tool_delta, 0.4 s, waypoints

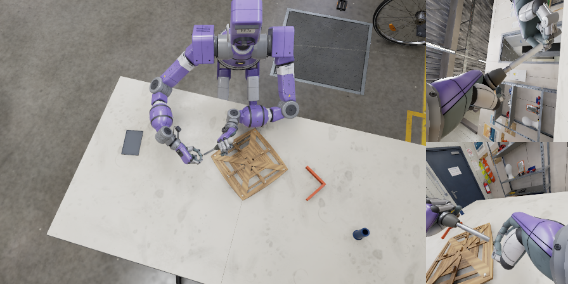R -109 1578 611, 80 58 13, 16 0 -99, 0, tips 18 40 106, 20 53 108, 7 45 65, -10 43 58. L 24 1481 572, 27 19 -94, 66 68 32, 0, tips 35 -64 102, 20 -39 67, 6 -38 66, -9 -35 60. Base. Camera 1689, -3 92 40, 100 3 0

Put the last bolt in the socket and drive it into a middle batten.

R500500500t501502498i500497499m500500499r500500499 L500502499494500500500t499500500i501492492m499492494r499492494 B500500500
